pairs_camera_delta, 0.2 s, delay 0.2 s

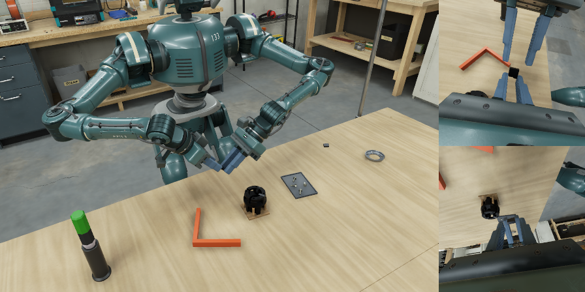R -16 51 928, 61 45 66, -46 -48 75, 32. L 22 64 955, -64 76 10, -43 -47 77, 18. Base. Camera 721, -5 -83 -56

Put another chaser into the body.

R: position x=+0 y=+0 z=+0 | L: position x=-7 y=+0 z=-2 rotation rx=+0.8 ry=-2.2 rz=+0.7 grip=-9
